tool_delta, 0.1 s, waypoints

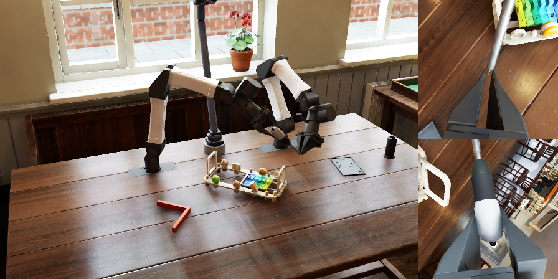R 250 731 1541, 71 46 -54, 66 -71 26, 34. L 356 842 1602, -25 70 -67, -73 32 61, 10. Camera 952, 0 44 90, 100 1 0

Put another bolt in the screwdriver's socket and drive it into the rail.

R501501500500500500490 L502499498500501500500
